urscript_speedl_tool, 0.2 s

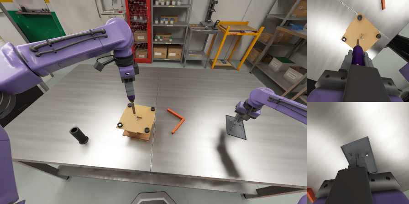R 501 542 396, 6 99 11, 85 0 -53, 9. L -102 308 382, 0 100 0, 30 0 -96, 34. Base. Head -3 45. Camera 582, 0 71 71, 100 0 0

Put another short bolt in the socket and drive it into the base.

speedl(in_tool([-0.006, 0.000, 0.013, 0.00, 0.00, 0.00]), a=5) # right
rq_move(229) # right
speedl(in_tool([0.000, 0.000, 0.000, 0.00, 0.00, 0.00]), a=5) # left
rq_move(191) # left
set_base([0.000, 0.000, 0.00])
set_head([0.00, 0.00])
